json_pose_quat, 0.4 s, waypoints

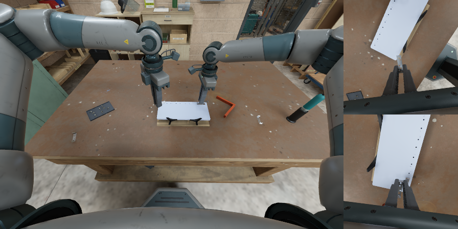R 626 -159 97, -1 0 -100, 100 8 -1, 13. L 512 71 184, 0 1 -100, -81 -59 -1, 13. Base. Camera 133 1 560, 64 1 -77, 2 -100 0
{"right": {"position": [0.626, -0.159, 0.097], "rotation": [0.002, -0.677, -0.736, 0.003], "gripper": 0.013}, "left": {"position": [0.512, 0.071, 0.184], "rotation": [0.004, -0.892, 0.451, -0.001], "gripper": 0.013}, "base": [0.000, 0.000, 0.000]}

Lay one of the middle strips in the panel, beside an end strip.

{"right": {"position": [0.648, -0.100, 0.079], "rotation": [0.003, -0.707, -0.707, 0.002], "gripper": 0.010}, "left": {"position": [0.512, 0.072, 0.185], "rotation": [0.003, -0.892, 0.451, -0.001], "gripper": 0.010}}
